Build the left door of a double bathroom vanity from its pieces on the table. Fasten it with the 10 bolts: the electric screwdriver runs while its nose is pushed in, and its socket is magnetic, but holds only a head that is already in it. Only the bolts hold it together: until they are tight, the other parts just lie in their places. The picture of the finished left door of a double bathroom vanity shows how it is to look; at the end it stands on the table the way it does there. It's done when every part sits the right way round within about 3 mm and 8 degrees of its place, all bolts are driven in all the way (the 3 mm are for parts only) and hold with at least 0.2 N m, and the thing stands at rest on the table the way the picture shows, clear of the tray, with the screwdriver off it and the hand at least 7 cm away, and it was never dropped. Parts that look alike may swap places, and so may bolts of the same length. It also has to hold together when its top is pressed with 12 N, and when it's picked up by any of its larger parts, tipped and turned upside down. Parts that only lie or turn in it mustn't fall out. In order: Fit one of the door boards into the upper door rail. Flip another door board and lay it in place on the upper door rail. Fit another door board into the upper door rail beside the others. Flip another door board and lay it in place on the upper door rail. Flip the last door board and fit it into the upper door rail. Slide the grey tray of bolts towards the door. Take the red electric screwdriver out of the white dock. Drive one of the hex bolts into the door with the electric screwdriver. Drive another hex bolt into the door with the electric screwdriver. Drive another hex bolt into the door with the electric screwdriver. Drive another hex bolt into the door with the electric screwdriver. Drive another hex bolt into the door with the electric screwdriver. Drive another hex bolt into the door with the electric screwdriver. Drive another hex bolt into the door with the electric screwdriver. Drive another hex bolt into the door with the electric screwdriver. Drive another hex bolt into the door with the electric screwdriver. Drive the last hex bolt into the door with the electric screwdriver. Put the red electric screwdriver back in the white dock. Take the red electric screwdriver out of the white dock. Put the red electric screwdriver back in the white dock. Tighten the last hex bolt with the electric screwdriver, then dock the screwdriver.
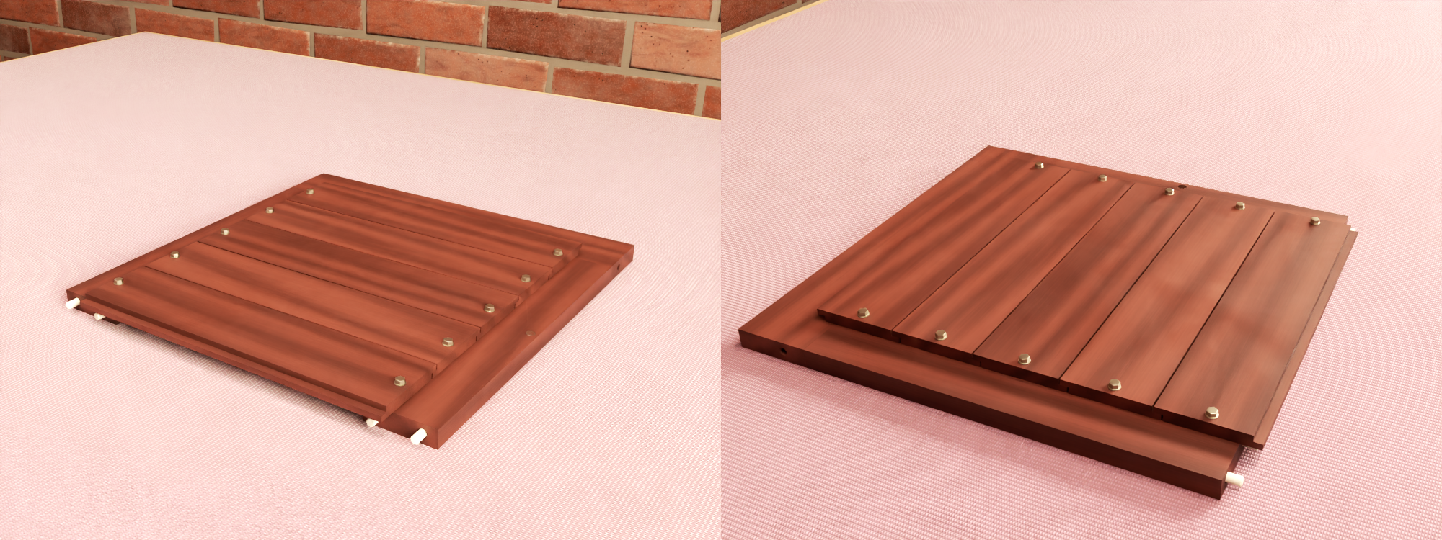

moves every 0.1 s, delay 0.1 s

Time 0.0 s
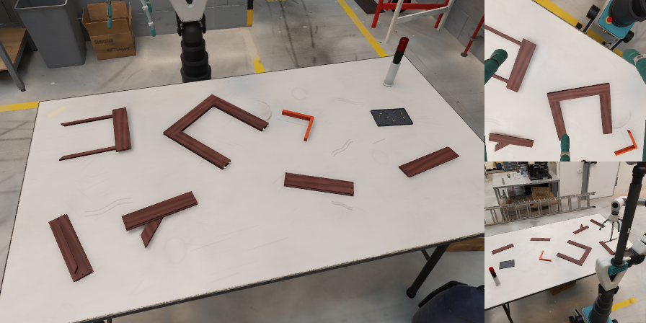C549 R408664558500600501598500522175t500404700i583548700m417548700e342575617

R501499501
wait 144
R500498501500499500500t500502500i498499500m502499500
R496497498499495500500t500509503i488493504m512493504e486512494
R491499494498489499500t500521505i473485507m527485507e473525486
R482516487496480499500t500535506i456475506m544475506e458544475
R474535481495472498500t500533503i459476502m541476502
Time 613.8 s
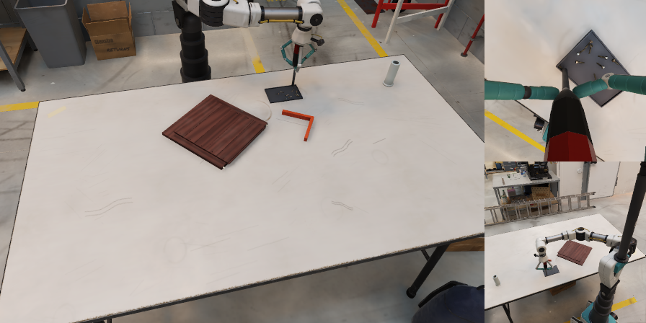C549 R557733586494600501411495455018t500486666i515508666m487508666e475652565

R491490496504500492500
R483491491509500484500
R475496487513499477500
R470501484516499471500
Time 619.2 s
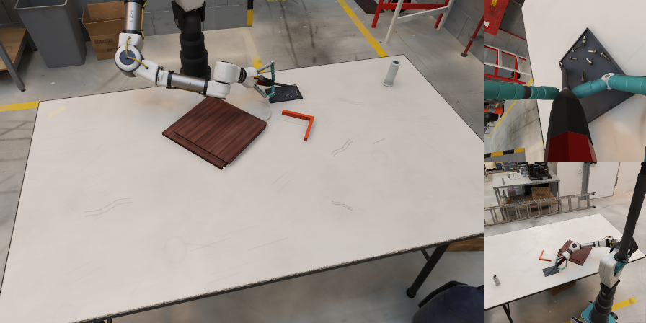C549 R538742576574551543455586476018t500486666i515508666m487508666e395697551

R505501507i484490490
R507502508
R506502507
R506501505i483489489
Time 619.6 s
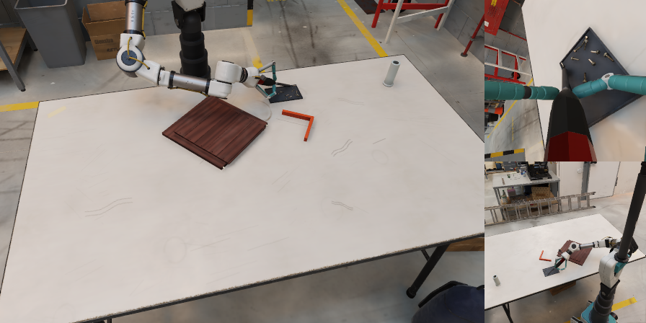C549 R540743578574551543455586476018t500486666i515508666m487508666e397698552

R505501504
R505500504t500510494i484490490
R504500504
R503501504500500500500
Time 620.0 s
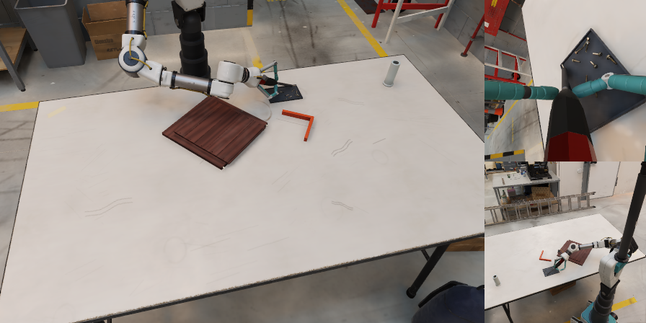C549 R541743579575551543455586476018t500485666i515508666m487508666e398699552

R502502503501500499500i483490490
R500504502502500497500
R500506502503499495500
R499508502504499493500
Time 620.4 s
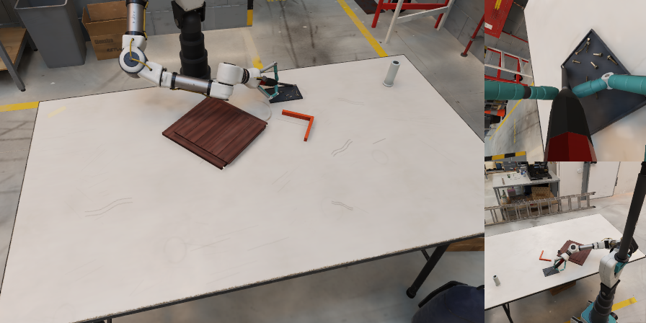C549 R541744579576548543457588478018t500485666i515508666m487508666e398700553

R499510502504499492500
R499510502505500492500
R499510503504500492500
R501509503504500493500m512494492
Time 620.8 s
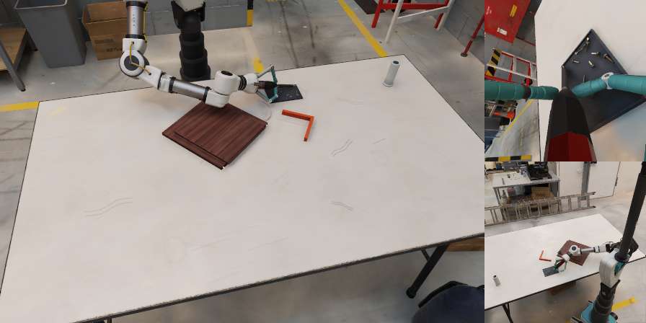C549 R541746578580538546466592482018t500485666i515508666m487508666e396707560

R502507504t500511494
R504505504501500497500
R505503505
R506503506
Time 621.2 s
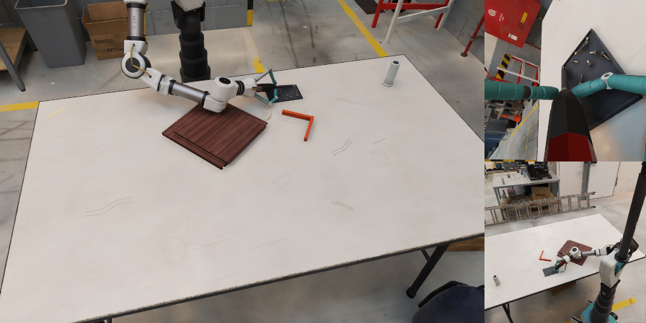C549 R541747578583531546473595485018t500486666i514508666m486509666e396712566

hold
R506505508501499502500m513492492
hold
hold
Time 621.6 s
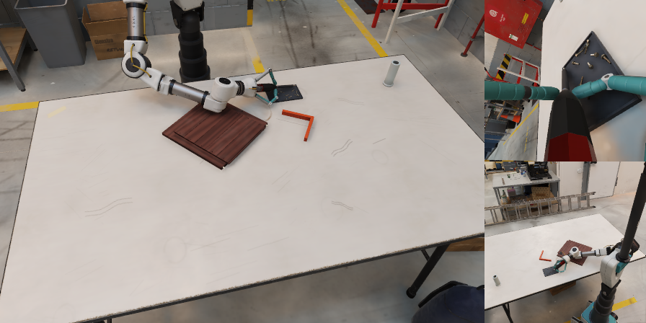C549 R541747578583531546473595485018t500486666i514508666m486508666e397712566

R505504507
R503502505
R500500504
R497498502
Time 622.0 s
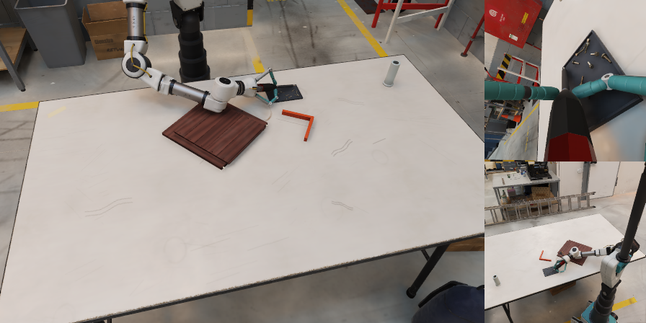C549 R541747578583531547472595485018t500486666i514508666m487508666e397712566

R495495500i485490490
R495489499498499504500i485491491
R495482500495499508500i484490490
R500471502491499516500
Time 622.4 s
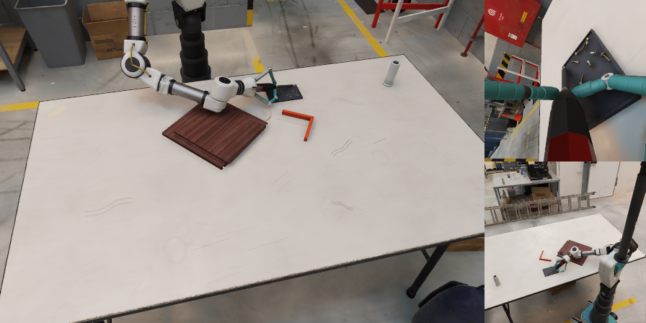C549 R541746578582533547471594485018t500486666i514508666m487508666e395712565

R504464503487499524500
R510459506483500530500
R514460508481500533500
R517463509481500534500
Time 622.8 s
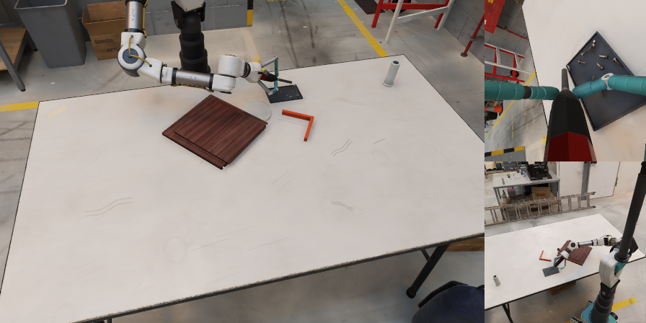C549 R541737579570557542449582473018t500486666i514508666m486508666e399694549

R521465510481501534500
R524468513481501534500
R526470515480501534500
R526474517480500534500
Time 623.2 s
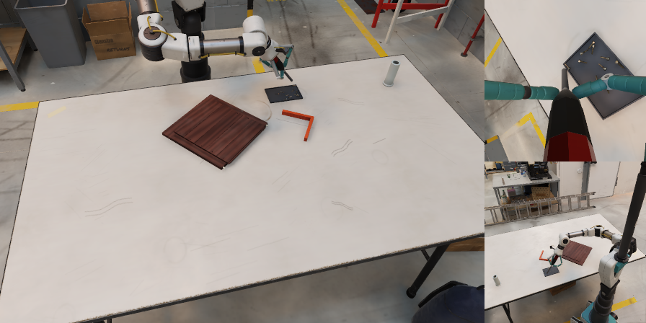C549 R546729581544585528424552460018t500486666i514508666m486508666e424670539

R527476518480500534500
R527480520481500533500
R527483520482500530500
R519488517487500522500
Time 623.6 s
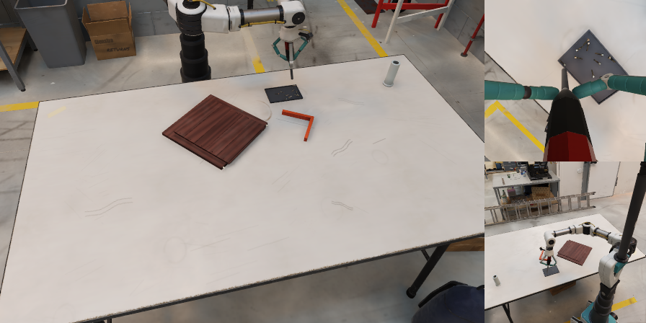C549 R552724584509599509412512454018t500486666i514508666m486508666e457651548

hold
hold
hold
hold
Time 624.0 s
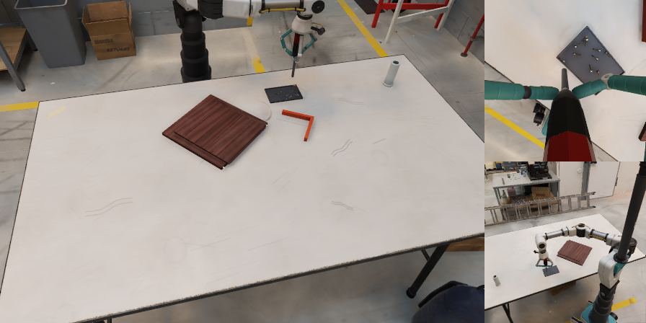C549 R555722587493600501412494453018t500486666i514508666m486508666e474645562

R498498500500500499500
hold
hold
hold
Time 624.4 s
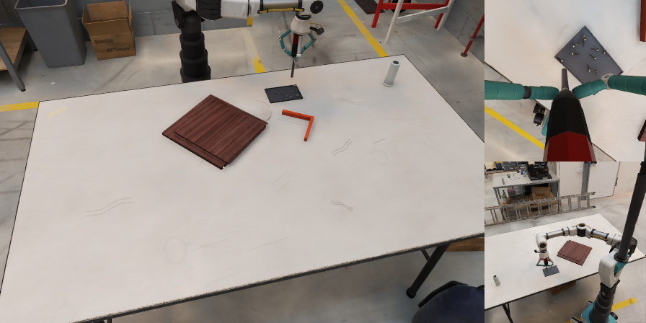C549 R554722586494600501412495453018t500486666i514508666m486508666e474645562

hold
hold
hold
hold
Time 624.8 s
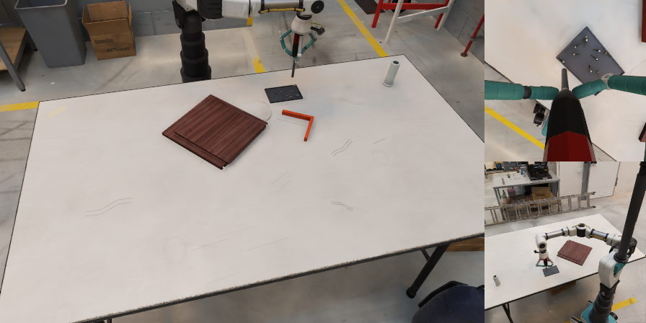C549 R555722587494600501412495453018t500486666i514508666m486508666e474645562

hold
hold
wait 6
Rm512493493
hold
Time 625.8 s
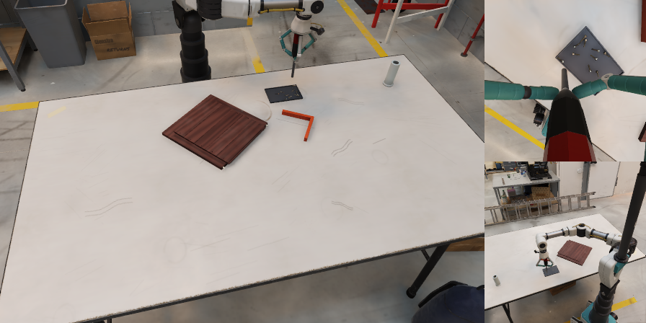C549 R555722587494600501412495453018t500486666i514508666m486508666e474645562

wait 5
Ri484489490
hold
hold
hold
Ri484489489
hold
hold
hold
R498499500501500498500
R492504495505500490500
R484511490510500482500
R476517485514500475500
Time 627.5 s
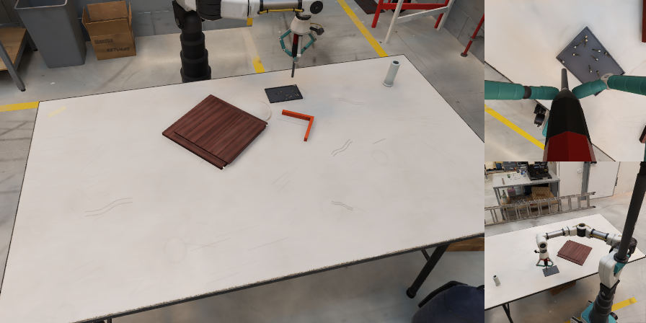C549 R554723586499600503412501453018t500485666i514508666m486508666e467647556

R472521483516500471500
R472522483517500469500
R473524484517500469500
R475525486517500471500
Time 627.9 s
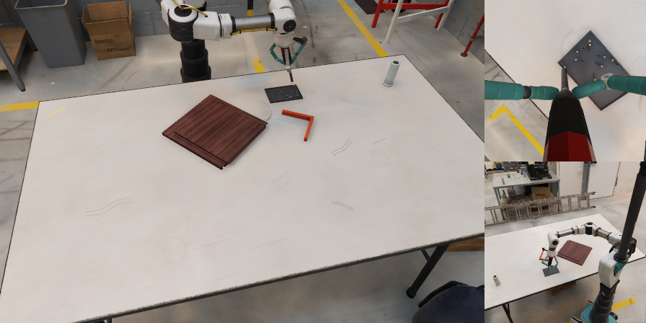C549 R549729583526595517416531455018t500485666i514508666m486508666e446657543

R476525488516500472500
R478524489516500472500
R478524489515500472500
R478524489515501473500
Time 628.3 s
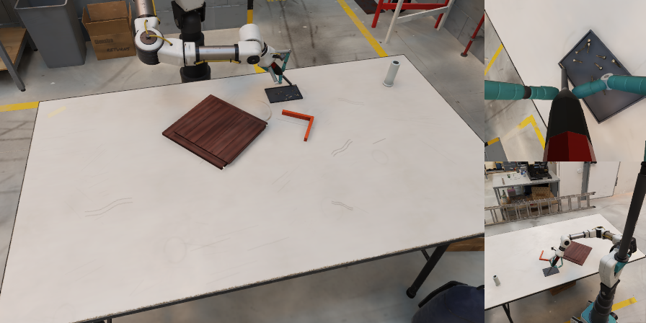C549 R544736580554577533432563464018t500486666i514508666m486508666e417676540

R480524488514501475500
R485518491509501482500
R492510495505501490500
hold
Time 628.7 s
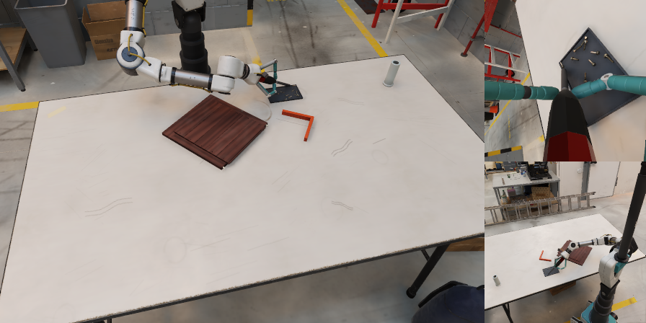C549 R538742576574552543454585476018t500486666i514508666m486508666e396696550

hold
hold
hold
hold
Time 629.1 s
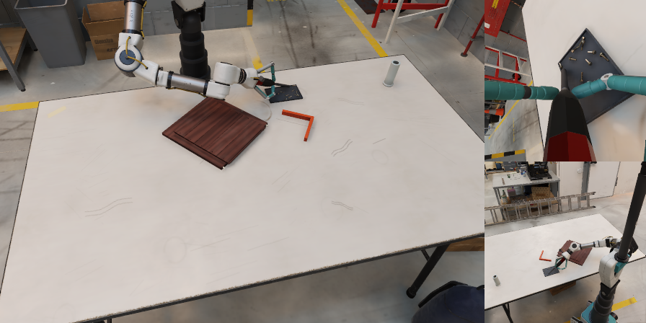C549 R538743576575550543455586477018t500486666i514508666m486508666e395697551

hold
Ri485489490
R500498501499500501500
hold
hold
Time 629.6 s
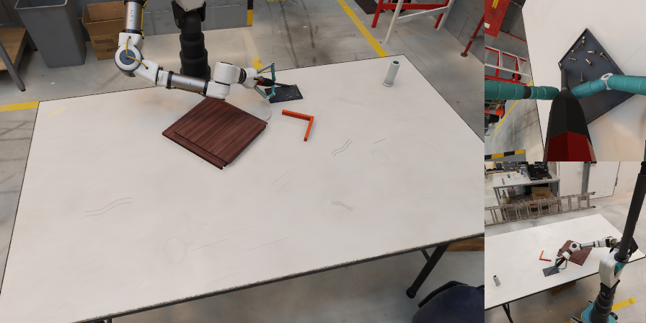C549 R538743576575550543455586477018t500486666i514508666m486508666e395697551

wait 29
R501499503
R504499506t500511493
R506500507
R507501507
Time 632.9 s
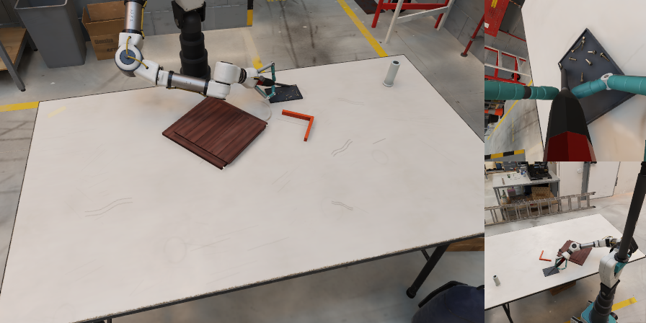C549 R538743577575551543455586477018t500486666i514508666m486508666e396697551

R506501506
R505501505
R504500504
R504500504i485490490
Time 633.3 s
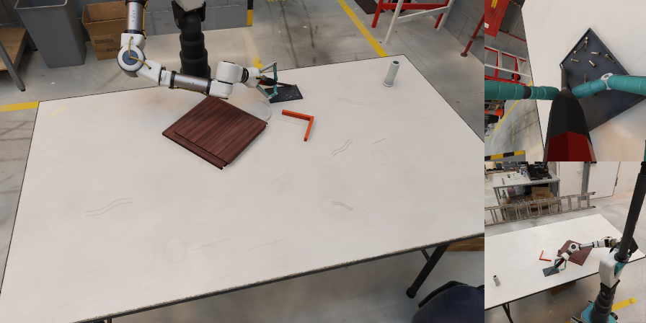C549 R541744578575551543455586477018t500486666i514508666m487508666e398698551

R503500503500500500500
R502502502501500498500m511492493
R501504502502500496500
R499507501503500494500
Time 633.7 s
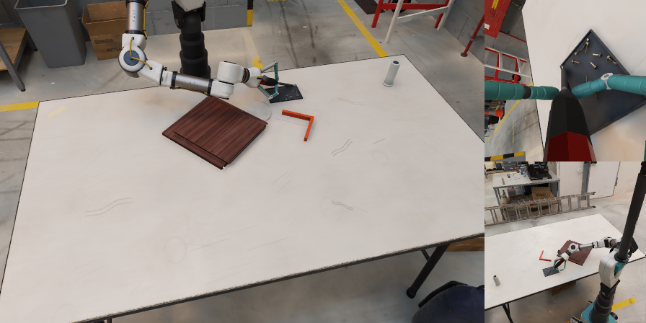C549 R542744579576550543456587477018t500485666i514508666m487508666e398698552

R499508501504500493500
R499509502504500492500
R500510502504500492500
R500510503504500492500
